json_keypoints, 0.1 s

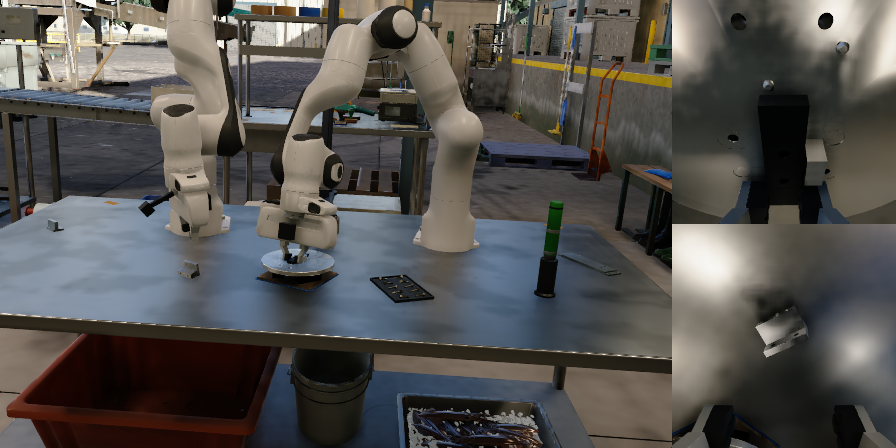R 426 -276 870, -4 6 -100, -85 -53 0, 57. L 417 -33 817, 16 -7 -99, 40 91 0, 17. Camera 1883 149 1309, -96 -6 -27, -7 100 4
{"right": {"points": [431.0, -282.8, 989.4, 458.9, -255.4, 869.5, 393.4, -296.4, 869.8]}, "left": {"points": [397.6, -25.3, 935.5, 424.0, -16.7, 817.3, 409.2, -50.2, 817.2]}}

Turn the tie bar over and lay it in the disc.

{"right": {"points": [431.2, -283.6, 989.2, 457.9, -253.9, 869.6, 394.2, -297.8, 869.5]}, "left": {"points": [398.6, -25.2, 933.5, 428.1, -9.7, 815.3, 407.2, -57.0, 815.2]}}
